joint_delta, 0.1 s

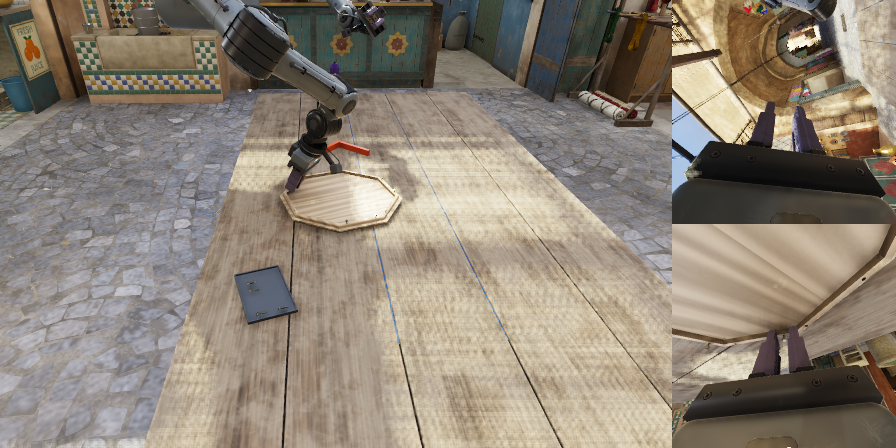R joints 65 46 -108 105 -68 0 -17, 256 -222 41, -43 11 -90, -27 -96 1, 16. L joints 81 76 -120 118 33 43 130, 426 166 411, 20 -96 21, 61 -4 -79, 27. Torso joints 477. Base. Camera 537 -1257 595, -13 83 -54, 99 16 1

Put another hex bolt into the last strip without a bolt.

R514549517501507546458494 L500499500500500499500500
